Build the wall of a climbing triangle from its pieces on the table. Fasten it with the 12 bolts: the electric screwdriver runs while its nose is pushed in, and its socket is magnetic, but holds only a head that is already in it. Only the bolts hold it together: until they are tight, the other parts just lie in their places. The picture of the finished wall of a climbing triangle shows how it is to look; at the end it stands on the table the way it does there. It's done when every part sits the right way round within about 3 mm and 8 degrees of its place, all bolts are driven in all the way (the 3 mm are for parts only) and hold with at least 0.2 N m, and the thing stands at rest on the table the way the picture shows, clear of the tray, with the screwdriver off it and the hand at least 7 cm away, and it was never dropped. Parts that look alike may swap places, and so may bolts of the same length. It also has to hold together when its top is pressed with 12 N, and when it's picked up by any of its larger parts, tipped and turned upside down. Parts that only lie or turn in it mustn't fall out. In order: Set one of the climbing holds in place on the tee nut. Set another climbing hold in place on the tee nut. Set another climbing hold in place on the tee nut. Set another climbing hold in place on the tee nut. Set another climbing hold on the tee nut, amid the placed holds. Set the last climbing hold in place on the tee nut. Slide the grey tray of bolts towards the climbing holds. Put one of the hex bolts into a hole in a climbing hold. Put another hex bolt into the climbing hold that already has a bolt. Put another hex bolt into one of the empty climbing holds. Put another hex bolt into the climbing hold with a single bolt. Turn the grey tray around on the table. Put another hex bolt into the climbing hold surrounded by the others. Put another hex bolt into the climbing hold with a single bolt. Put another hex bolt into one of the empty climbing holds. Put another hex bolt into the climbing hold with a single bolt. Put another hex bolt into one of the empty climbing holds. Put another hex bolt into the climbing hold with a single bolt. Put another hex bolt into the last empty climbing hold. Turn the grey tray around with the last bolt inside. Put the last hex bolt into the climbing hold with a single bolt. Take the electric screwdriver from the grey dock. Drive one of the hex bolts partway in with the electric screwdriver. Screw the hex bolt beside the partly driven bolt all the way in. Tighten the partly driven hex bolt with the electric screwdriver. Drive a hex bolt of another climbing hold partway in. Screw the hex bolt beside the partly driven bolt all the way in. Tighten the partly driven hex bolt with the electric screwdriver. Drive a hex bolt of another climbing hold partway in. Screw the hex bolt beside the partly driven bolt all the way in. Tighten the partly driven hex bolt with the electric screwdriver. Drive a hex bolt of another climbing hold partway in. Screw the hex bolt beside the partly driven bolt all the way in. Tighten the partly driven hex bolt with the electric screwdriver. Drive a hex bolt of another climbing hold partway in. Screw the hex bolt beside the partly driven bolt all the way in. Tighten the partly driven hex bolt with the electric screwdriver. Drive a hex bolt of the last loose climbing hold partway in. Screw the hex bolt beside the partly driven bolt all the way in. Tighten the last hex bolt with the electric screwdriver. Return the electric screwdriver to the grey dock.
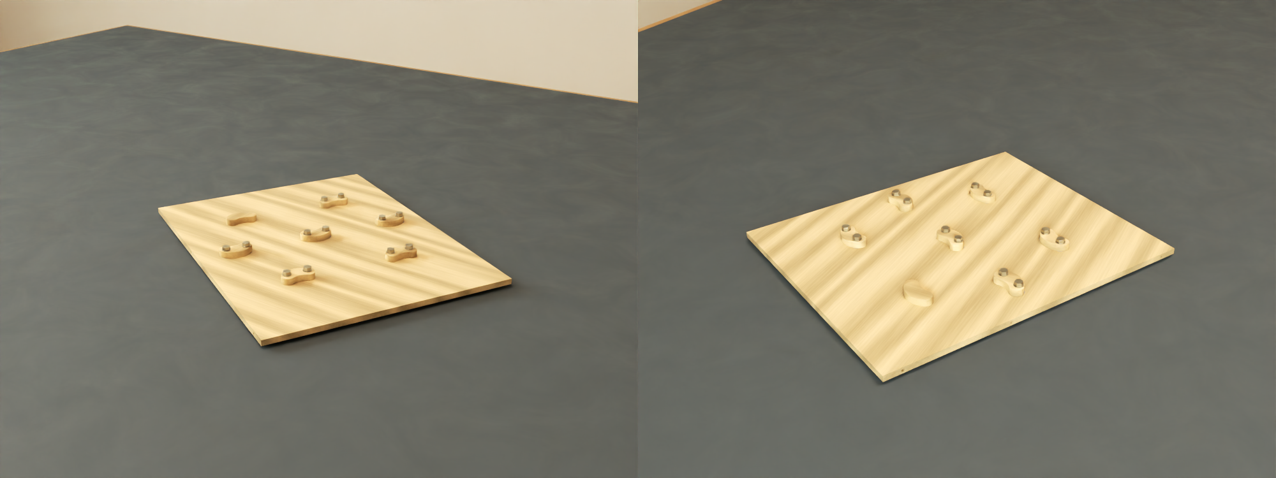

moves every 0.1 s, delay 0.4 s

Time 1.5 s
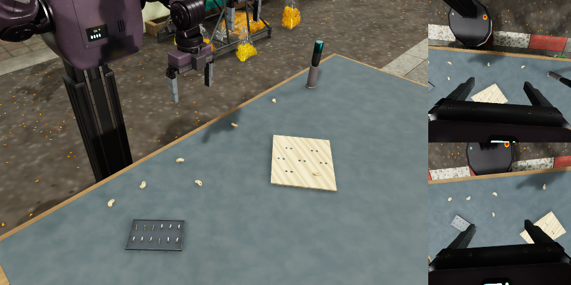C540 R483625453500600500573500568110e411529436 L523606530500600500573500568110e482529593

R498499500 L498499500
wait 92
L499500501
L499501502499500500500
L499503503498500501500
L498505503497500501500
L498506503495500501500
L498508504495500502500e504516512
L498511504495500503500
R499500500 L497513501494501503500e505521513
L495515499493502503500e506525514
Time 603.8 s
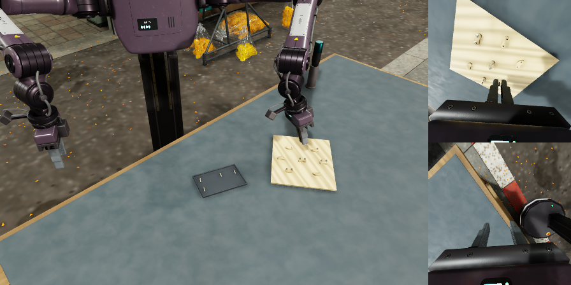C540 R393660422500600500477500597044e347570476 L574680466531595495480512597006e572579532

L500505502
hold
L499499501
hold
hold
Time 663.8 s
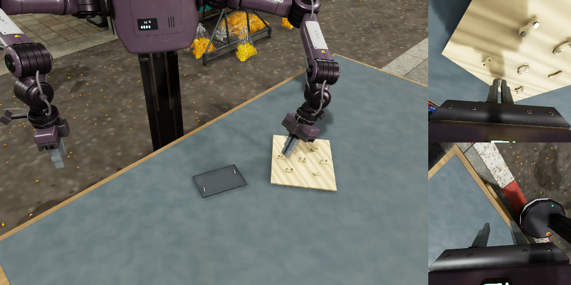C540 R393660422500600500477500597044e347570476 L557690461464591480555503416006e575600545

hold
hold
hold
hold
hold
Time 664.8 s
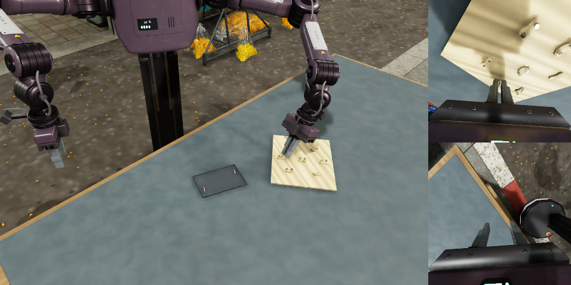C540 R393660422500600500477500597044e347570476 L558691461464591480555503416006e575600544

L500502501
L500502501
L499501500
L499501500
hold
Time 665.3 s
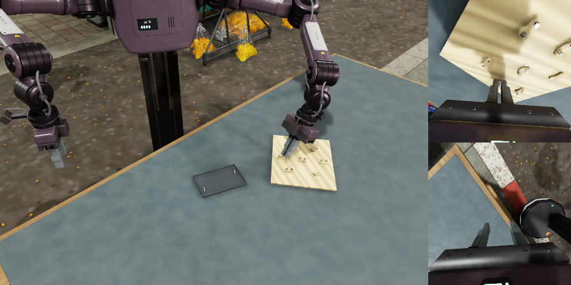C540 R393660422500600500477500597044e347570476 L557691461464591480555503416006e575600544

hold
hold
hold
hold
hold
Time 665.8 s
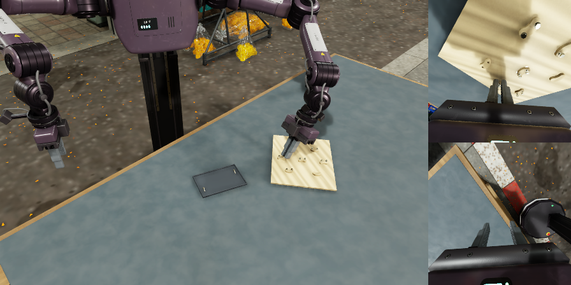C540 R393660422500600500477500597044e347570476 L557692461464591480555503416006e574600544

hold
hold
hold
hold
hold
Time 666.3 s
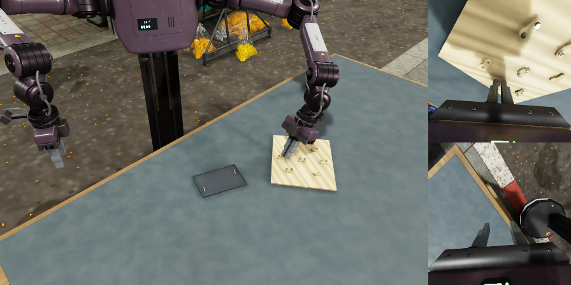C540 R393660422500600500477500597044e347570476 L557692461464591480555503416006e574600544

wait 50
L500500501500500500504
hold
L500497501
L500492501
L500483501499500499500
L498474500498501499500
L493472498496504498500
L488479495493508495500
L482490492490511493500
L478497489487514491500
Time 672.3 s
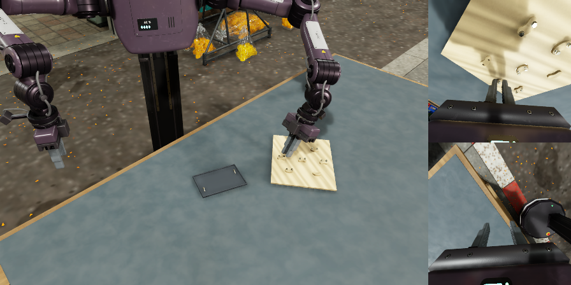C540 R393660422500600500477500597044e347570476 L558689460464591480555503416010e575599545

L475500489486517489500
L473500488485518488500
L473500488485517487500
L474500488486516486500
L475499488487517486500
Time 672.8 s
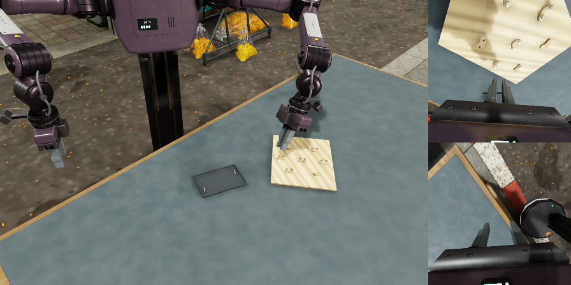C540 R393660422500600500477500597044e347570476 L551680457470591471539484409010e576597549

L476499487487517485500
L476499487487516484500e497503488
L475499488488516484500
L475497488488515483500
L474498490488515483500
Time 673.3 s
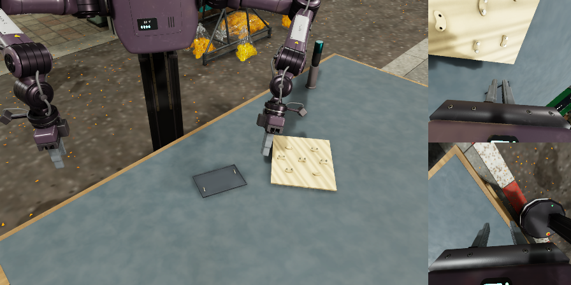C540 R393660422500600500477500597044e347570476 L535680449482587454496453412010e575599547

L475497489489515482500
L475499489490514481500
L474499489490514481500
L474498488490514481500
L474497487490513480500e488505474
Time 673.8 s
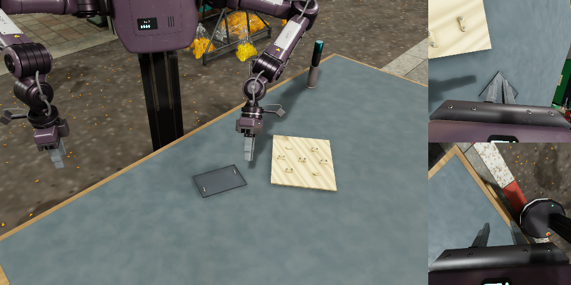C540 R393660422500600500477500597044e347569476 L523680442491580440458443429010e574601542

L474498487491512479500
L474498488492512478500
L474498488492512478500
L475497488492511479500
L477497490493509480500
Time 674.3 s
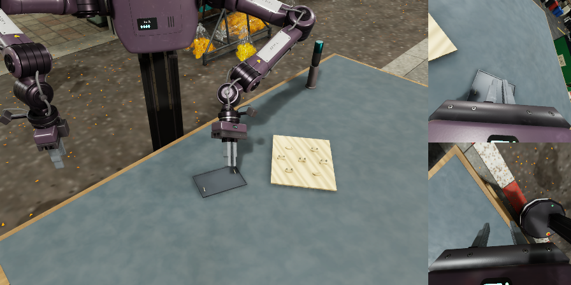C540 R393660422500600500477500597044e347569476 L509679435502569427423455455010e569605530

L481502492495508483500
L487512494496506487500
L492518496497503491500
L496519498
L499518501500501499500
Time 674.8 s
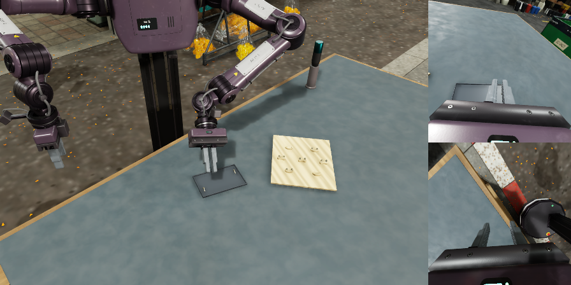C540 R392660422500600500477500597044e347570476 L494678428511555417403486478010e558605513

L500515502
L501509502
hold
hold
hold
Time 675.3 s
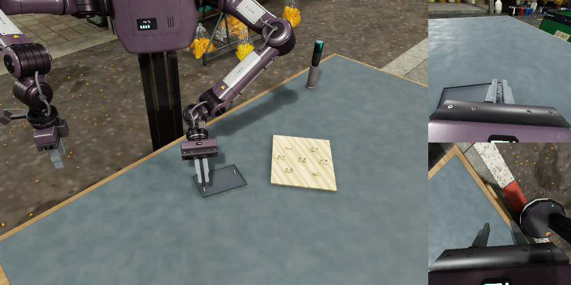C540 R392660422500600500477500597044e347569476 L490688425513550415401500485010e547606503

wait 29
L500500501
L500502502
L501503503
L501504503499501500500
L501505502
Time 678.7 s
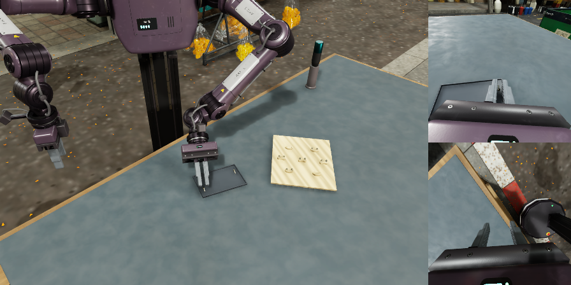C540 R392660422500600500477500597044e347570476 L490690425513550415401500485010e547606503

L502503501
L503500502
L504500502
L504500501500500499500
hold
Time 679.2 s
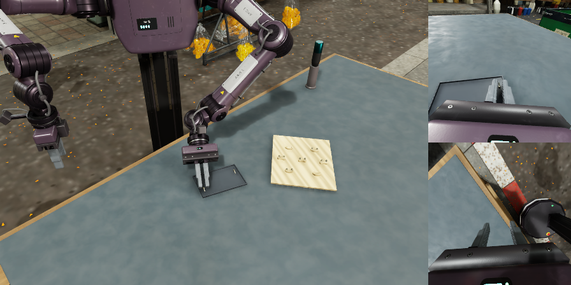C540 R392660422500600500477500597044e347570476 L490692426512550414401500486010e546606502

L502501501
L502503501
L500503500
L500502501
hold
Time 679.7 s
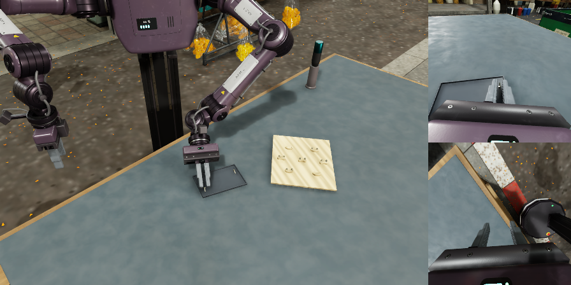C540 R392660422500600500477500597044e347570476 L491692426513549414401500486010e546606502

hold
hold
hold
hold
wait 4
L500502502
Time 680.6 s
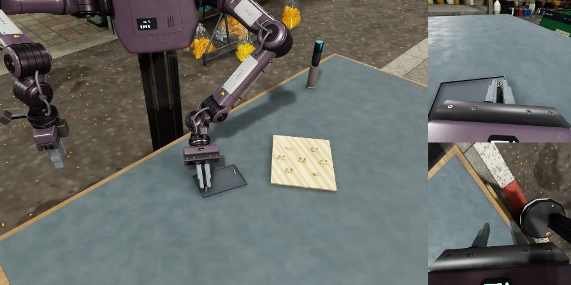C540 R392660422500600500477500597044e347570476 L491693426513549414401500485010e546606502

hold
hold
L500502503501500500497
hold
L500502502
L500502502501501500506
L500502502501501500506
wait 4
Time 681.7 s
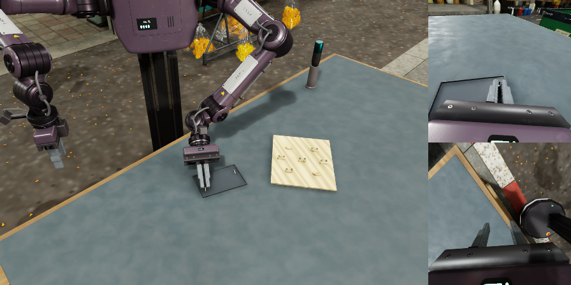C540 R392660422500600500477500597044e347570476 L491693426512549414401500486007e546606502

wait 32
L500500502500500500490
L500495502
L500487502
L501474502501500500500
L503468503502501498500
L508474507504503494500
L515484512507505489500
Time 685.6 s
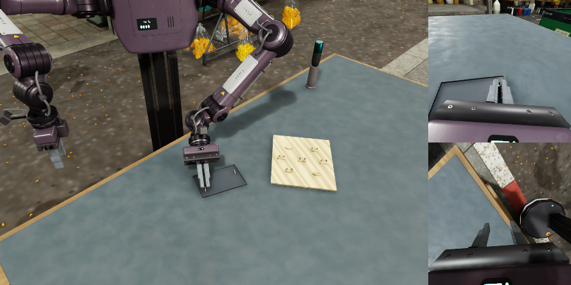C540 R392660422500600500477500597044e347570476 L491692426513549414401500486006e546606502

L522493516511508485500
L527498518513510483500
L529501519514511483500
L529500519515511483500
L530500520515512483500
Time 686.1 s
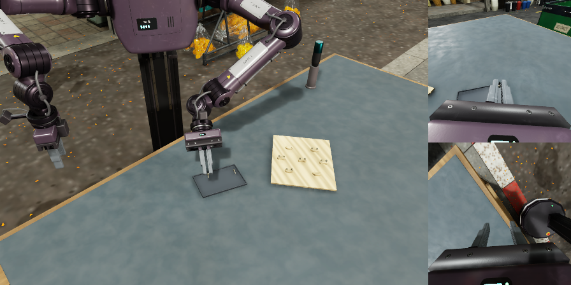C540 R392660422500600500477500597044e347570476 L494680429514554417401511491007e555601509

L530501521516513483500e508487508
L529501521516514483500
L529502521516514484500
L529502520516514486500
L529502520516515487500
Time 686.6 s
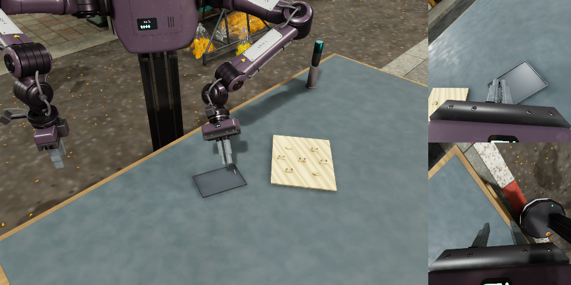C540 R392660422500600500477500597044e347570476 L510679439517570430410541518006e565597519

L528502520516516487500
L527501520517516488500
L527499520517517489500
L527498520517517489500
L528499520517517490500
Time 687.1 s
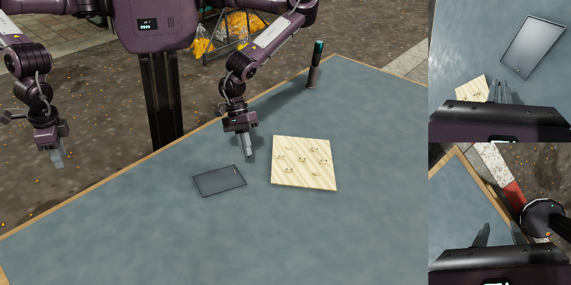C540 R392660422500600500477500597044e347570476 L526680450522583448435552555006e569590525

L529500519517517491500e502490504
Re502501498 L529500520517517492500
L528501521517518493500e501493503
L525500521517517494500
L523498517515515495500
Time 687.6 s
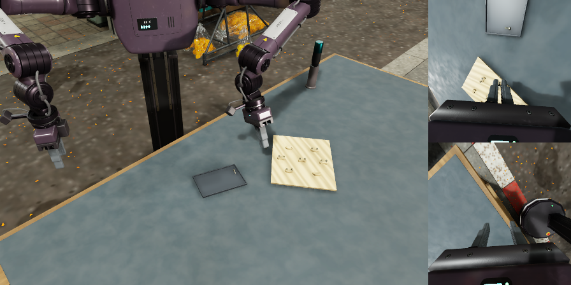C540 R393660422500600500477500597044e347570476 L541680461527591468469539586006e571585530

L518505515512512497500
L514510512509509498500
L508513507505505499500
L503512502
L500507501
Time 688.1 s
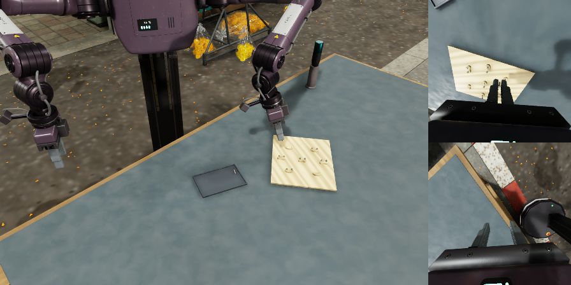C540 R393660422500600500477500597044e347570476 L555681471531594488503511599006e573581533

hold
hold
L500499500500500500500
L500499500
hold
